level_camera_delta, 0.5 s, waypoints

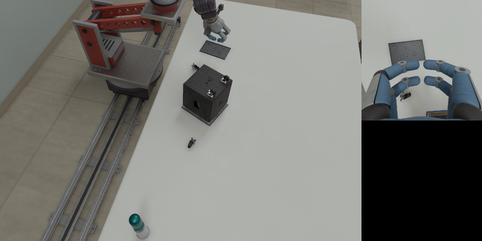R 186 852 1032, 35 90 25, 81 -16 -56, 6, tips 18 -11 131, 18 11 131, -18 12 130, -18 -11 131. Base. Camera 1001, 0 84 54, 100 0 0

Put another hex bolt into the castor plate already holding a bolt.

R504582588487436520499t500501500i500500500m500499500r500500500 B500500500
